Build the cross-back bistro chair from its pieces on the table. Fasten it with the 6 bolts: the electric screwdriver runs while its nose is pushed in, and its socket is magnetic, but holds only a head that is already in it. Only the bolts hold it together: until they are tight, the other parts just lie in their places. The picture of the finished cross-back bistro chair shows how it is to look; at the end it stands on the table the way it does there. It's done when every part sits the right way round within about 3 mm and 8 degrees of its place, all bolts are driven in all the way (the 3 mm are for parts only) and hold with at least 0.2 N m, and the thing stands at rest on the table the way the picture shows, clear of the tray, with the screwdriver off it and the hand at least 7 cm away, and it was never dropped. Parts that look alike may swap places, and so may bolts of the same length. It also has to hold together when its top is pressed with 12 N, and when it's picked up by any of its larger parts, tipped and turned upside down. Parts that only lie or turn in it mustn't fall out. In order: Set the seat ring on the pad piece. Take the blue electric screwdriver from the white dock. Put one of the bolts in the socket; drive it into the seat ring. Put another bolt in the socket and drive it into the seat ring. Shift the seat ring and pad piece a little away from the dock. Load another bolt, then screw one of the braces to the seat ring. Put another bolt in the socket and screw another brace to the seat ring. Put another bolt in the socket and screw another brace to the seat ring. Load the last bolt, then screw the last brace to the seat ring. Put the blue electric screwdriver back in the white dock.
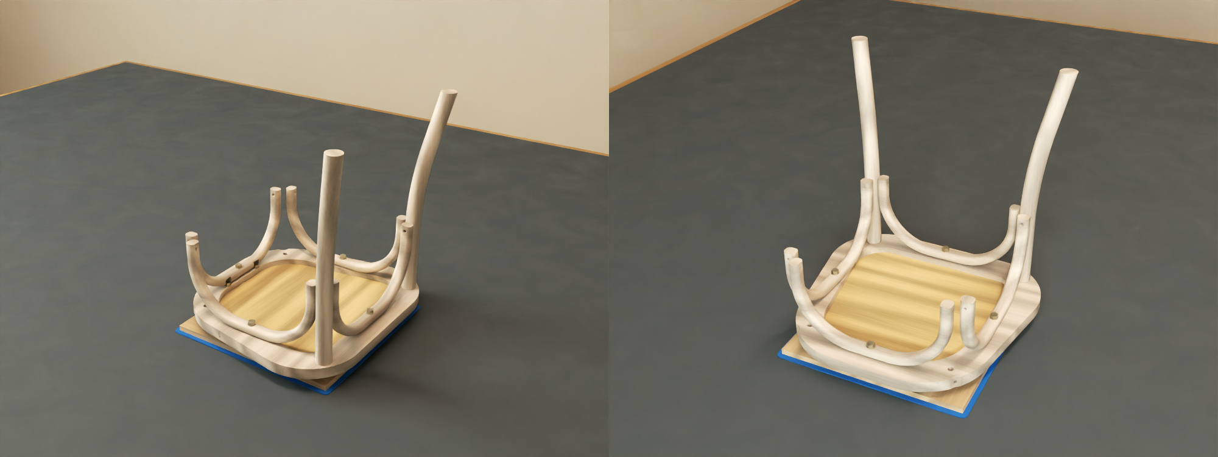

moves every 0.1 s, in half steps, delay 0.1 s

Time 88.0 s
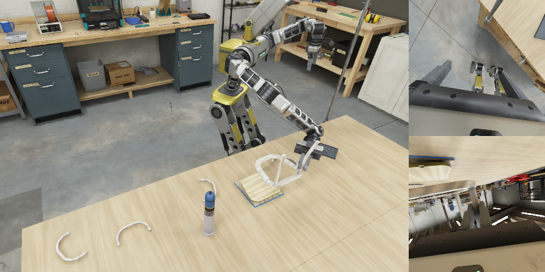C537 R605694455454528416588502453013e573637514 L663653633507600495447499415110e665611707

R447526471500502506500
R449530472
R452534473501502502500e470528494
R465532479
R476528487501500502500
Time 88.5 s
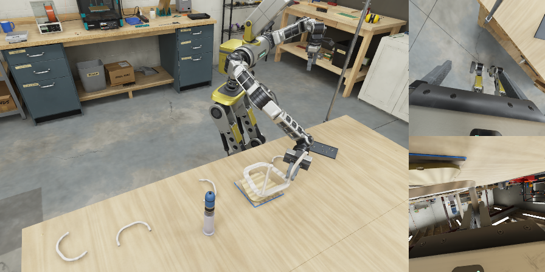C537 R592702447452527417587506451013e565643512 L663653633507600495447499416110e665612707

R490520495
R497514499
hold
hold
hold
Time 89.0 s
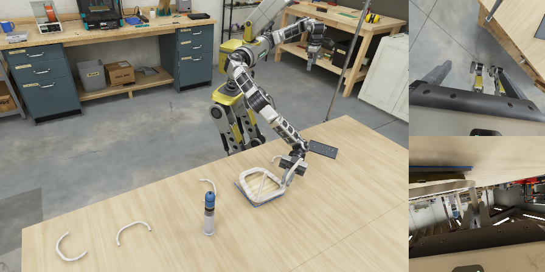C537 R589707445451527417587506451013e564646512 L663653633507600495447499415110e665612707

R500500500
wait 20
R500506500
R500512500
R502512499
R500510500
